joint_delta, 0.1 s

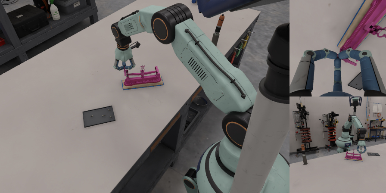R joints 15 50 64 -1 49 -150, 628 -189 94, 12 -9 -99, -71 69 -15, 6, tips 0 -11 131, 9 5 131, -10 5 131. Torso joints 253. Base. Camera -15 472 836, 42 -55 -73, -80 -60 -1

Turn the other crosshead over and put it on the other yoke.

R506495519492485500494t500501499i497499498m503499498 B500500500
